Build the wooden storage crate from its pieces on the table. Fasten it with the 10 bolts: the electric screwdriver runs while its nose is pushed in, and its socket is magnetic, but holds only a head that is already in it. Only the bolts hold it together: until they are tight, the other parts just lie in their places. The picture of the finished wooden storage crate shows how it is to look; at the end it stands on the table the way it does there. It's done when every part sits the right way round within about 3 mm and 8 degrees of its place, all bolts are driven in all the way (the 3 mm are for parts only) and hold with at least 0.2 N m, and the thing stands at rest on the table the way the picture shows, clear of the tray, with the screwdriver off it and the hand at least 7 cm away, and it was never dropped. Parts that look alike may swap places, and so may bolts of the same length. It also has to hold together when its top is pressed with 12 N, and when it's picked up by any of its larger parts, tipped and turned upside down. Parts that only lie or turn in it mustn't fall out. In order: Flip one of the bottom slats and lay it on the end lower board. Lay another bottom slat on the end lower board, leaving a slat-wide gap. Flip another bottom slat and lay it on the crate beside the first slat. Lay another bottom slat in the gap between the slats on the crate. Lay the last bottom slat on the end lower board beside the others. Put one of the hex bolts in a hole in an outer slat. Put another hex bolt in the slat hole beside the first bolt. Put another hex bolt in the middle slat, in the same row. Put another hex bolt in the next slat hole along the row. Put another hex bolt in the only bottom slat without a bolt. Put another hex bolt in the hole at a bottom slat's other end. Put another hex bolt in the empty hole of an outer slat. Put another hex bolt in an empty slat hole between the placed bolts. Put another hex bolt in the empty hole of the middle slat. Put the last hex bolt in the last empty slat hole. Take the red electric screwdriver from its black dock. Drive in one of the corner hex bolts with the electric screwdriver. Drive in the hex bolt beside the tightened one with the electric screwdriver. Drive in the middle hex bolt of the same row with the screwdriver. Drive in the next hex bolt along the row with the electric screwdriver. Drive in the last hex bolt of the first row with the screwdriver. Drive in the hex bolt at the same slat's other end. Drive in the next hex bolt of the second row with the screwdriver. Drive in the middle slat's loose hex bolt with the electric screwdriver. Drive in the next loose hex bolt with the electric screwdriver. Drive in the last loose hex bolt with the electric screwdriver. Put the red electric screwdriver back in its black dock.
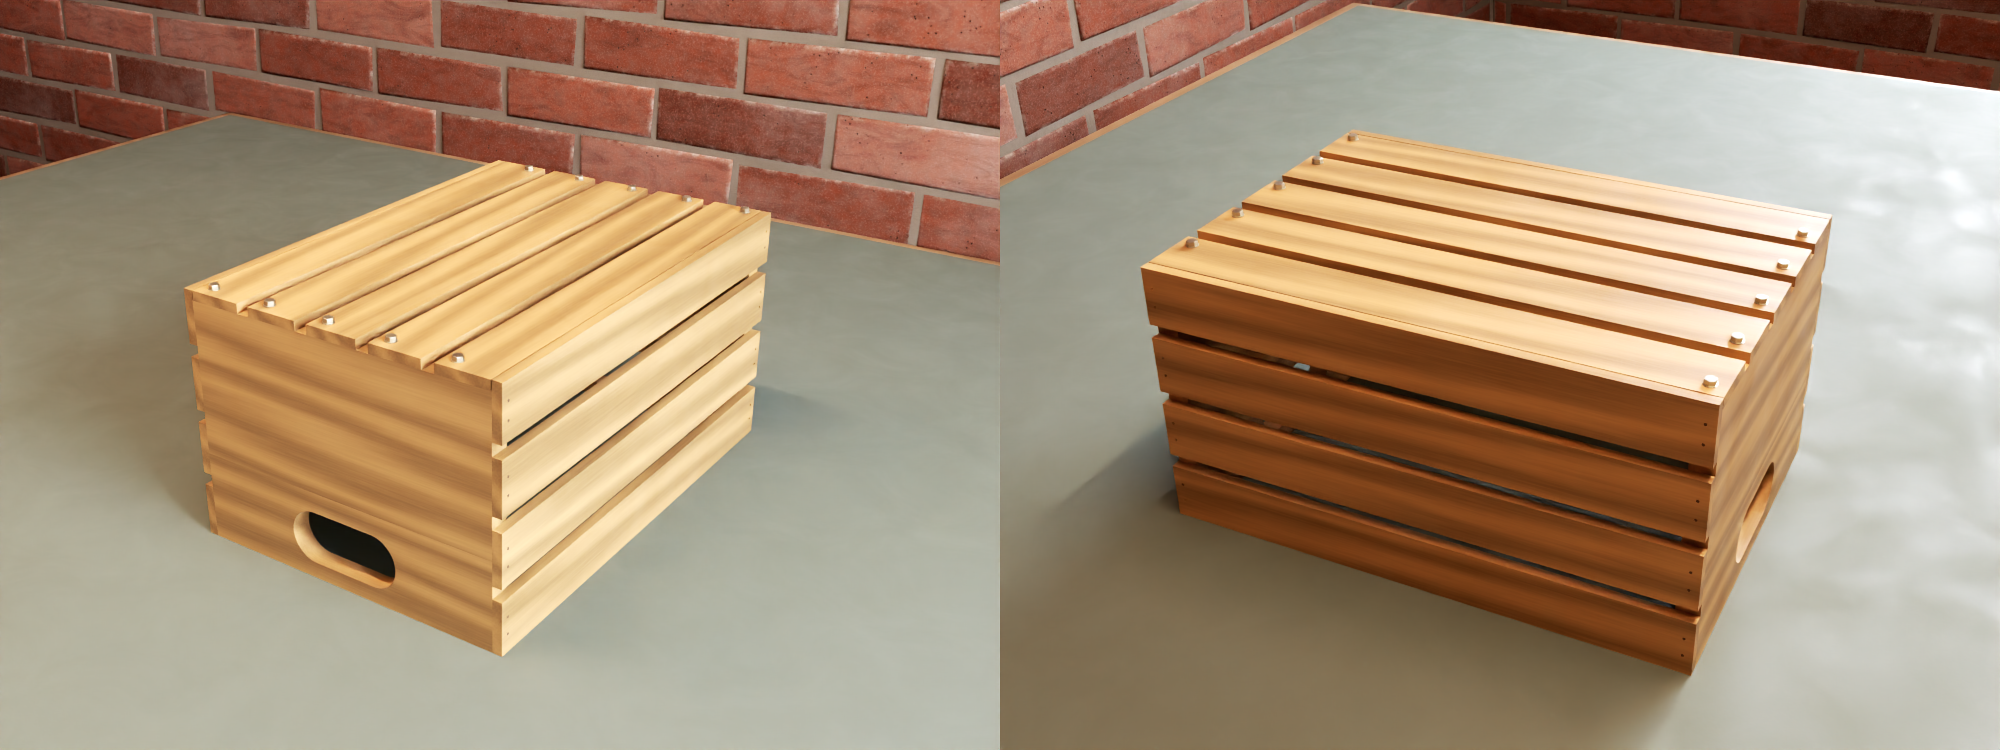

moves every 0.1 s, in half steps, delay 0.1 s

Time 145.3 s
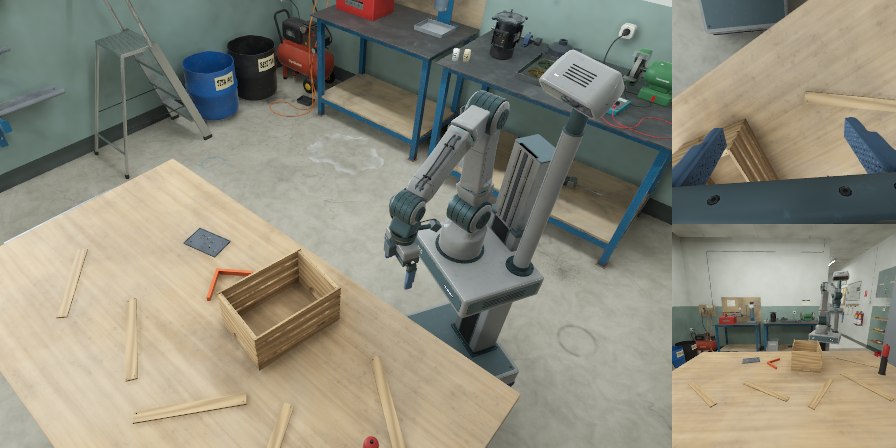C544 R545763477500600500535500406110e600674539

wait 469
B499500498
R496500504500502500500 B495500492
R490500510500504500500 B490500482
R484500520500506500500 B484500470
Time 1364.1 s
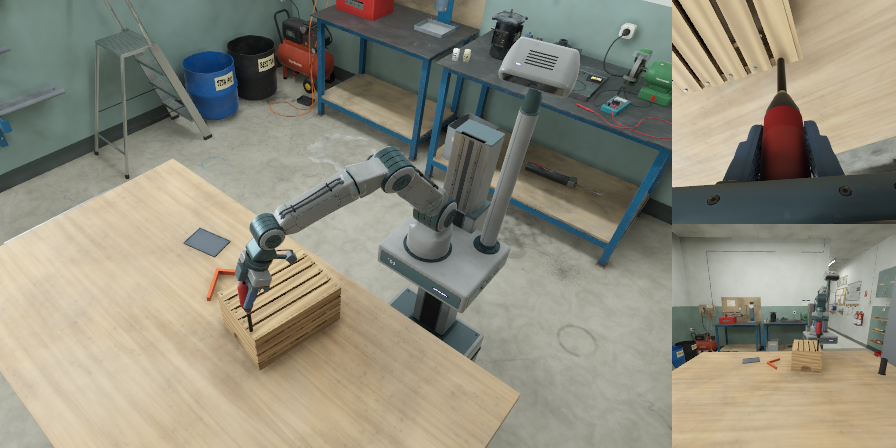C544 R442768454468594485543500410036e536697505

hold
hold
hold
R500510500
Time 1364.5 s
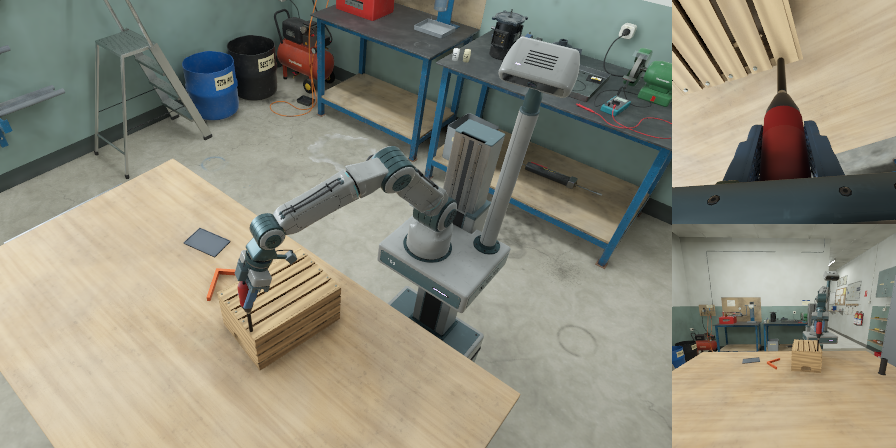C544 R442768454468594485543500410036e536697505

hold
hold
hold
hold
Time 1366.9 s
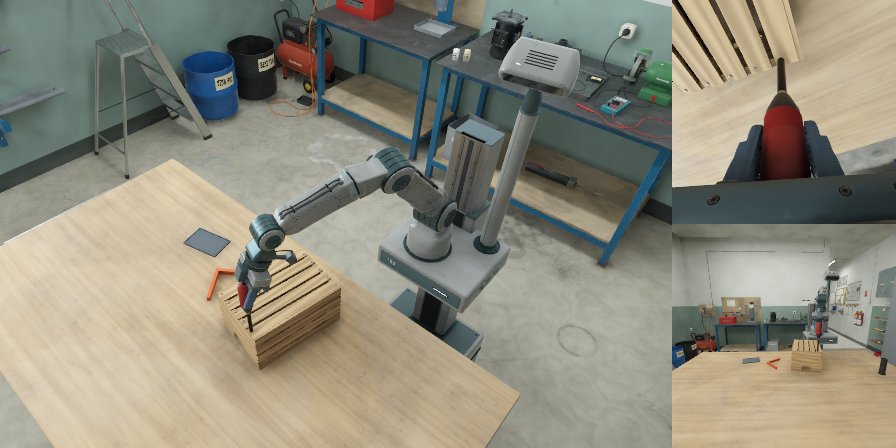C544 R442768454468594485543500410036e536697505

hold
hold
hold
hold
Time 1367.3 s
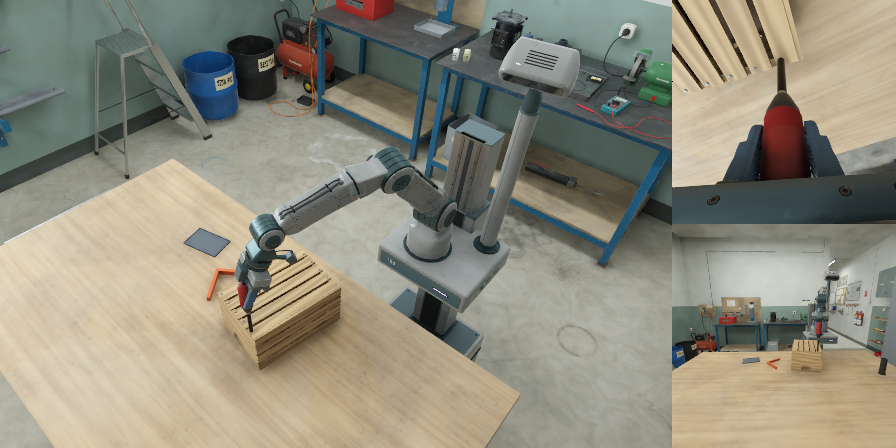C544 R442768454468594485543500410036e536697505

hold
hold
hold
hold
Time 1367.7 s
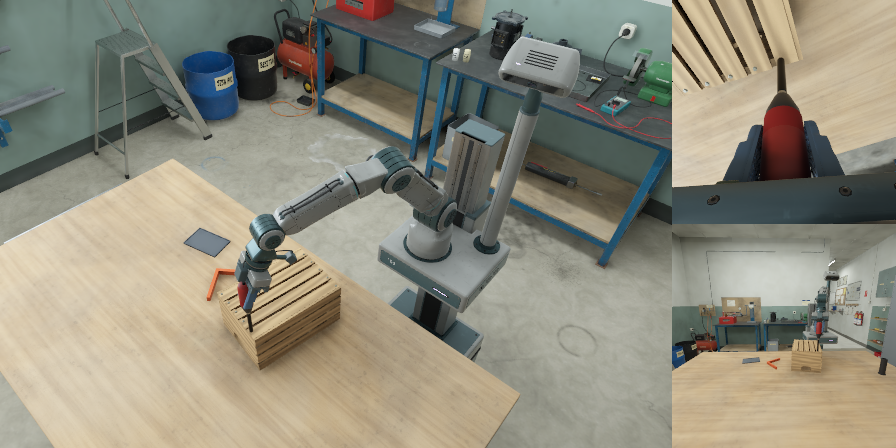C544 R442768454468594485543500410036e536697505

hold
hold
hold
hold
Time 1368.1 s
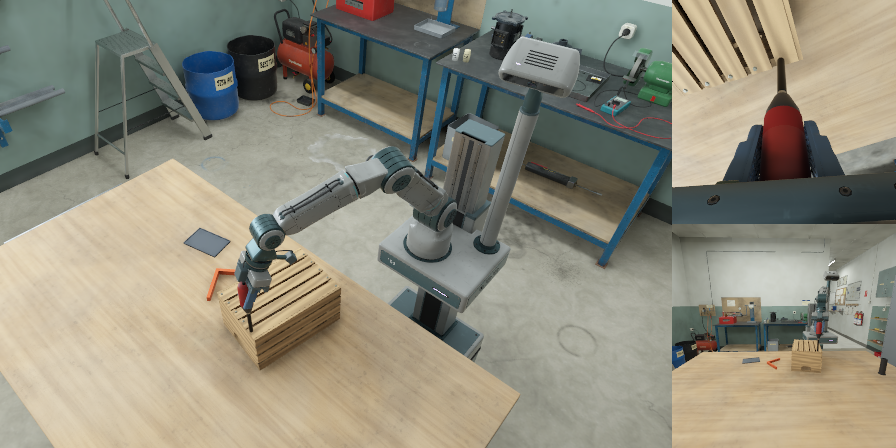C544 R442768454468594485543500410036e536697504

hold
hold
hold
hold
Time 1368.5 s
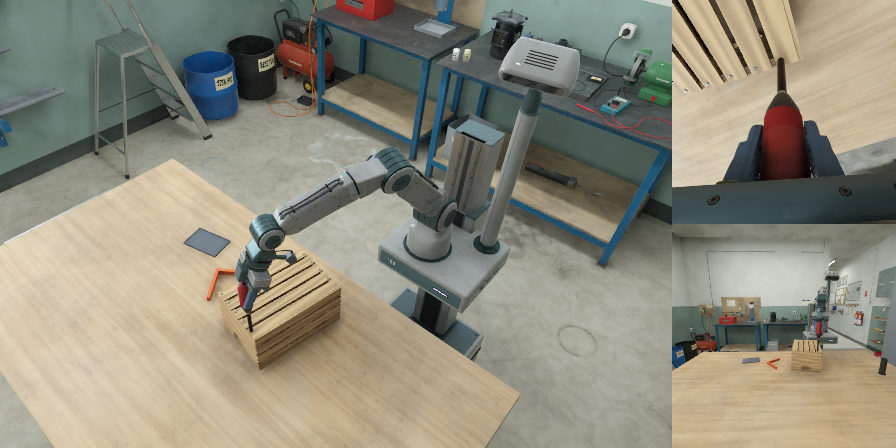C544 R442768454468594485543500410036e536697505

hold
hold
hold
hold
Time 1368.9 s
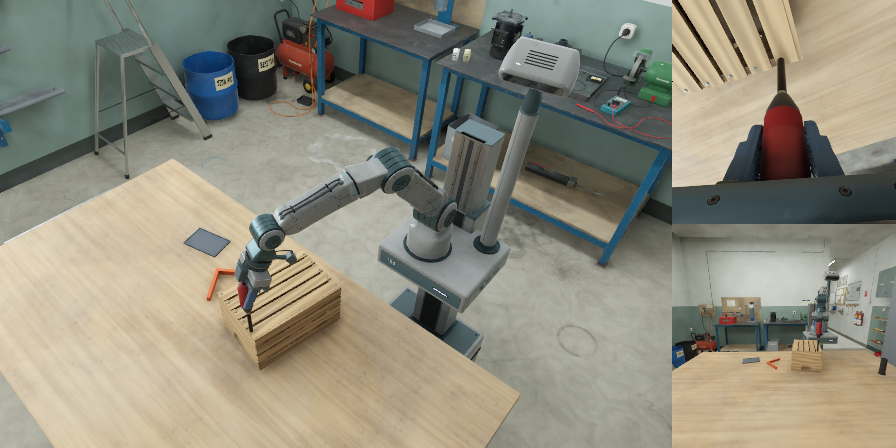C544 R442768454468594485543500410036e536697505

hold
hold
hold
hold
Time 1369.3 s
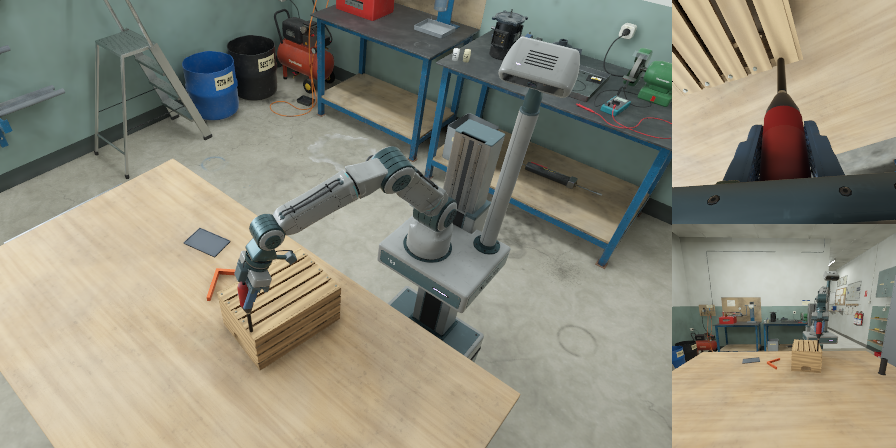C544 R442768454468594485543500410036e536697505

hold
hold
hold
hold
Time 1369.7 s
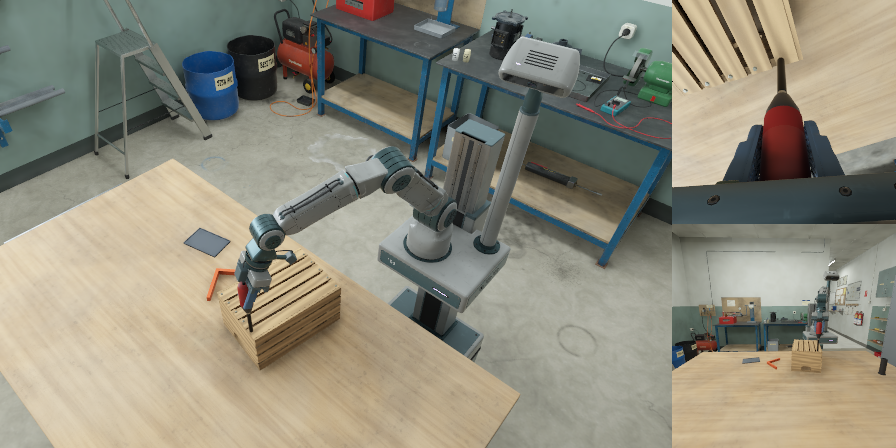C544 R442768454468594485543500410036e536697504

hold
hold
R501504499
R501480499
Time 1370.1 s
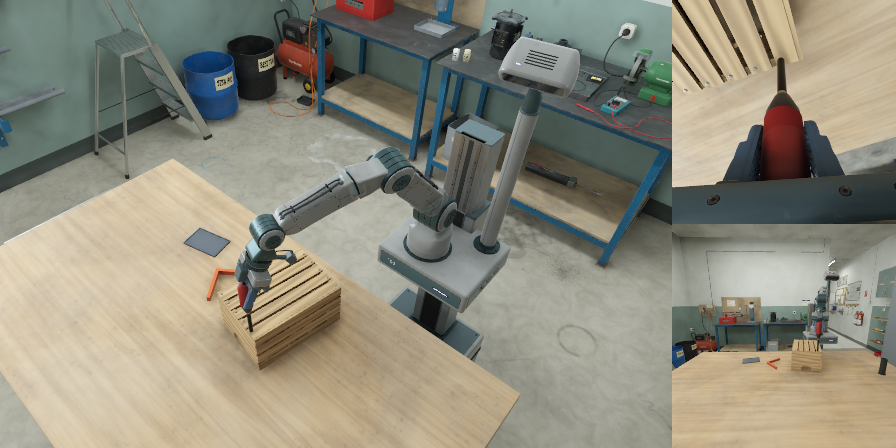C544 R442768454468594485543500410036e536697504

R503458500
R503452500
R503462503
R500484500
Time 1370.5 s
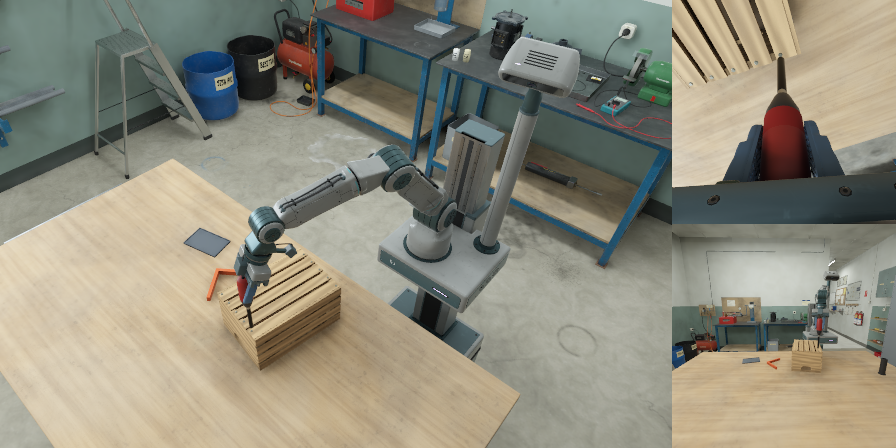C544 R442761454469594485543500410036e537696505

R499494501
hold
hold
hold
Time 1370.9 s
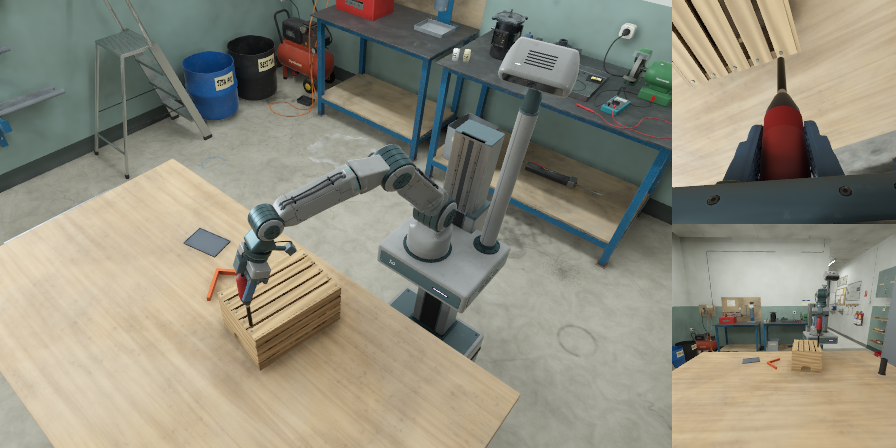C544 R442760454469594485543500410036e537696506

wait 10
R510500493500496500500
R522502479501492499500
R541504459501484499500
R556504440503476497500
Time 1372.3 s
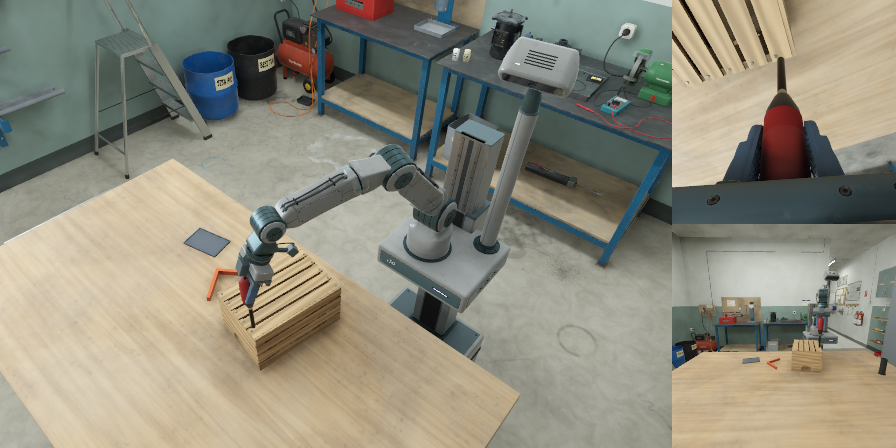C544 R446761451471594484548500412036e538695505

R570504426503470497500
R575504417504466496500
R579506413503464497500
R579508413503464497500
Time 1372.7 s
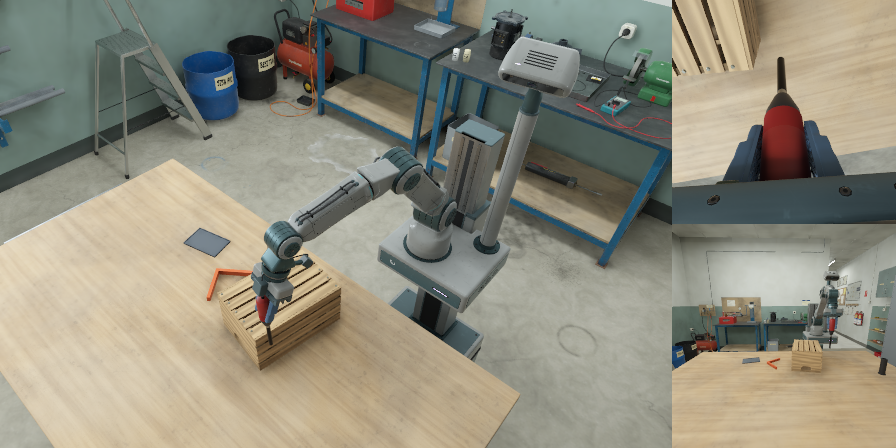C544 R461763434477595481567501426036e542696501

R581510414501464496500
R584512414500464497500
R582512415500466497500
R579510415499466499500
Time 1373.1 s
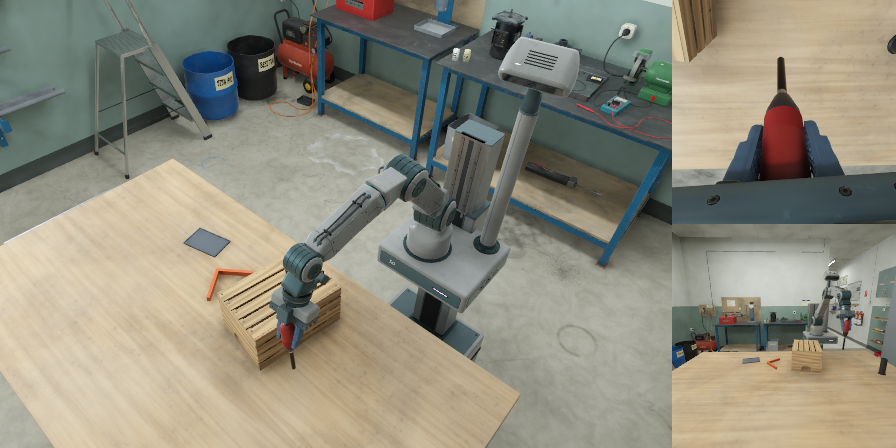C544 R477765417484596477583500444036e545698496

R578510417499464499500
R582512415499464499500
R584510417499464499500e517526461
R582510418497464500500
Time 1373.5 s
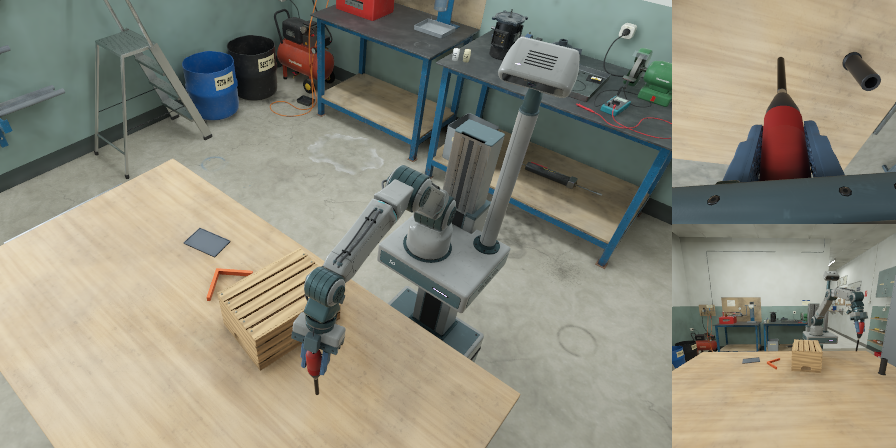C544 R494768400491596473594499466036e547702489

R579510418496464502500
R578510417494466500500
R582510415494466500500
R582510415494466500500
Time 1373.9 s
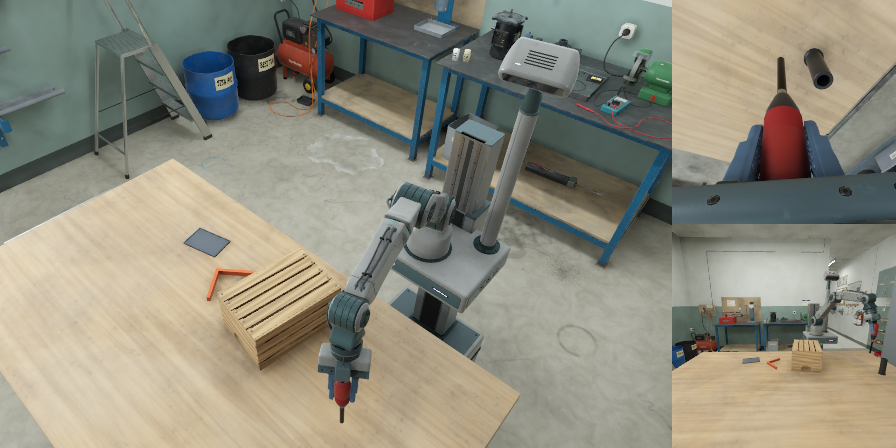C544 R510770383498595469600499490036e550710480

R574510424494468500500
R560516436494472500500
R540522458496482502500
R518526481
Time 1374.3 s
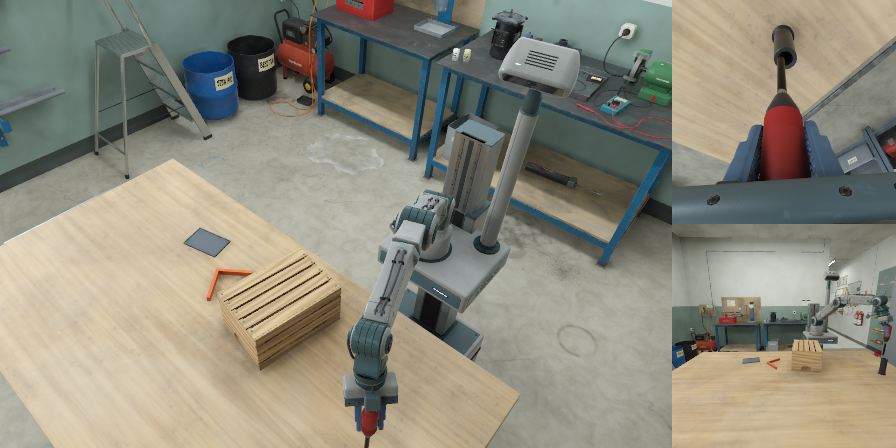C544 R523774370504594466600499510036e551719472

R503520497
R497510503500498500500
hold
hold
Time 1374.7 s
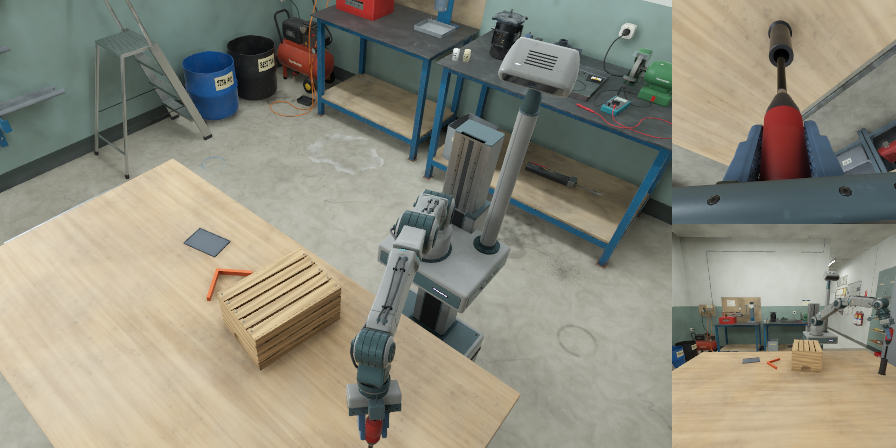C544 R523777370504594466599500511036e551720472

hold
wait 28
R500510503
R500526503
R502546504
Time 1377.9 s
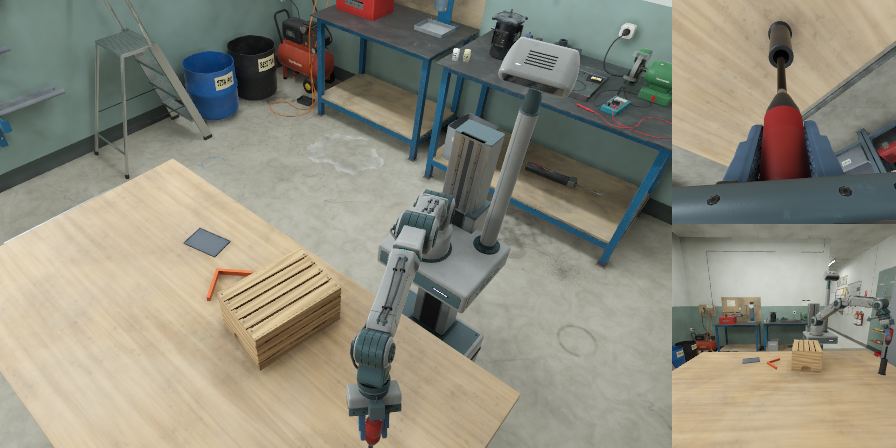C544 R523781370504594466599500511036e551720472

R503556503
R501566501
R501568499
R499568499
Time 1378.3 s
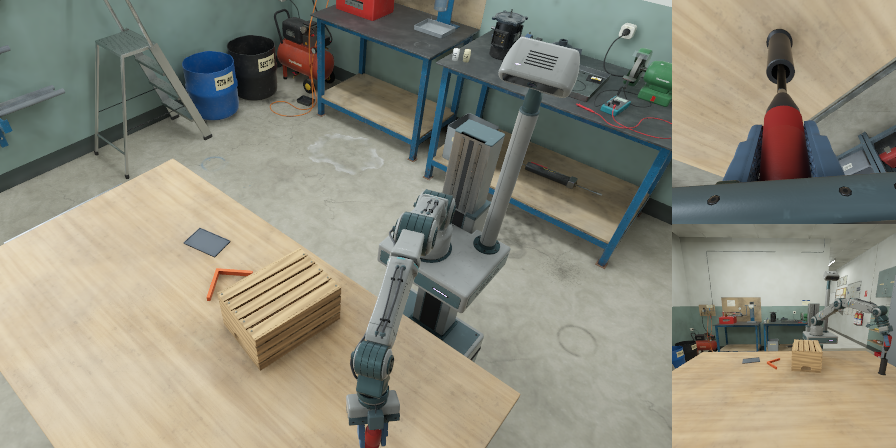C544 R523793370504594466599500511036e551722471

R500562500
R500546503
R502534504
R500524503
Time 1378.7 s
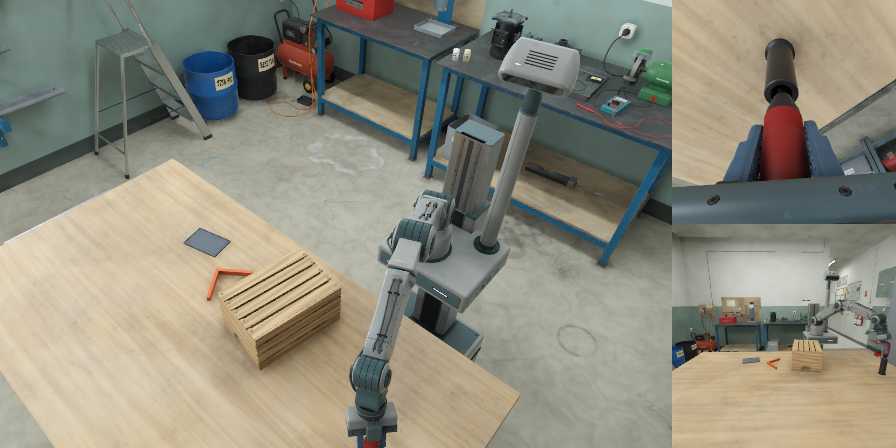C544 R523804370504594466599500511036e550725470

R499518501
R499510501
hold
hold
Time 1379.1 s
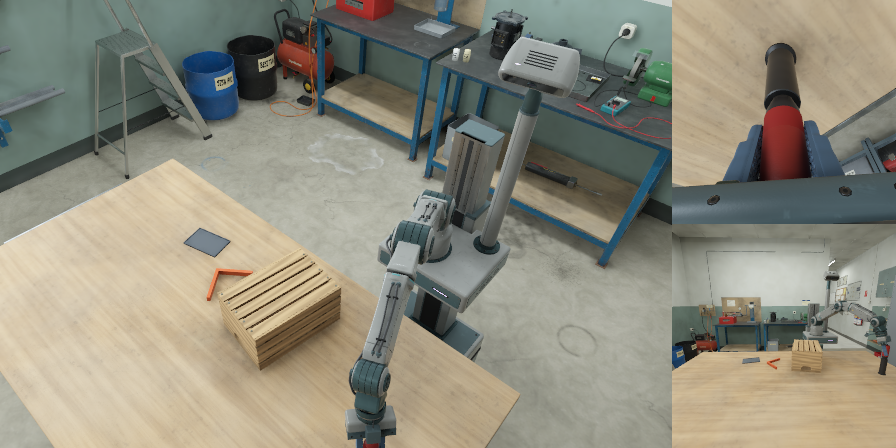C544 R523806370504594466599500511036e550726469

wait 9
R500500500500500500521
hold
hold
hold
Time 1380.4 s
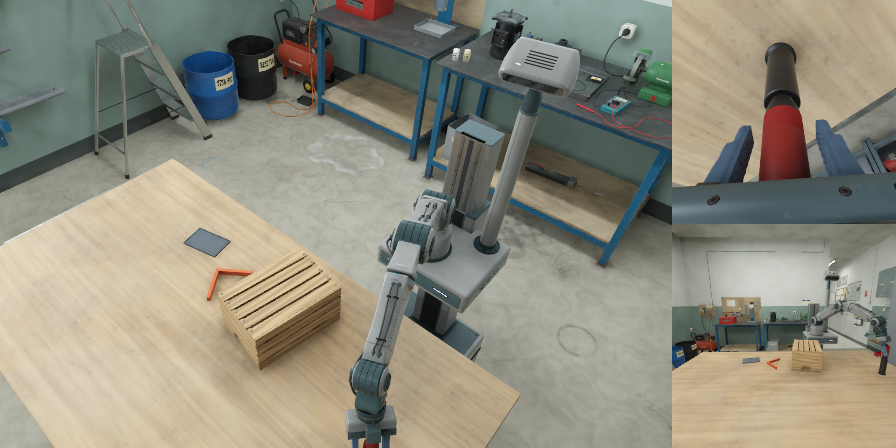C544 R523806370504594466599500511057e550726469

hold
R499488504
R499472510
R499446518
R498426526
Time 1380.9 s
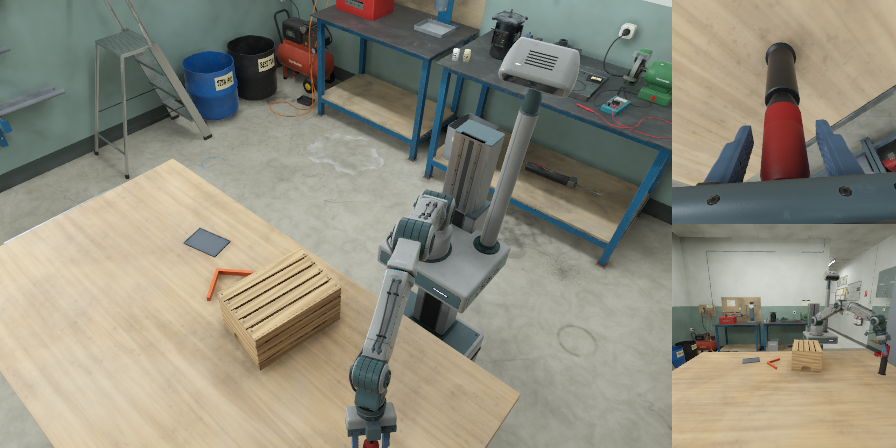C544 R523801372504594466599500511057e550722471

R498416528
R497420530
R497436524
R498456517
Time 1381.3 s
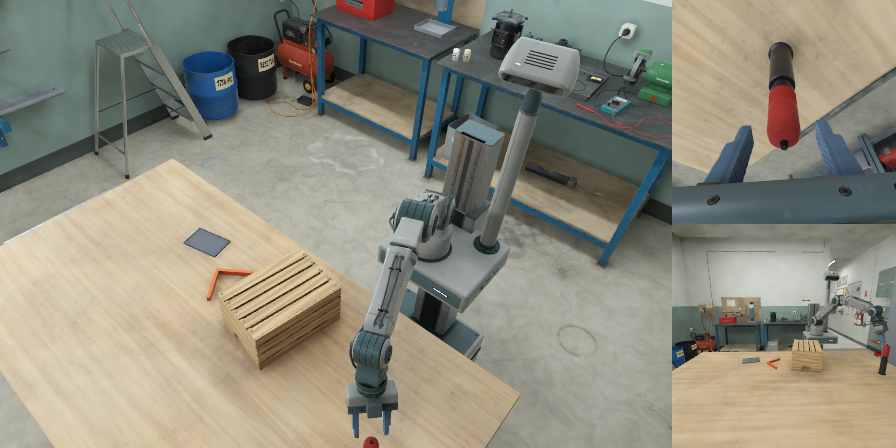C544 R522785377504594466599500511057e551712478

R500478508
R500492503
hold
hold
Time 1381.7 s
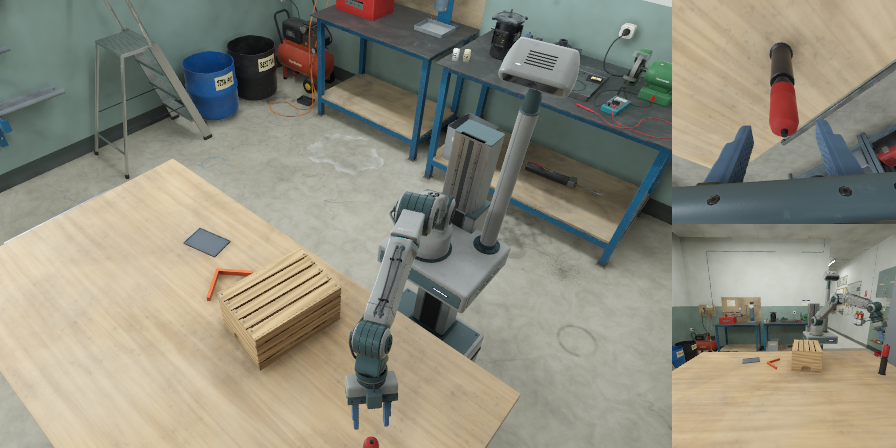C544 R522783378504594466599500511057e551711479

hold
hold
hold
hold
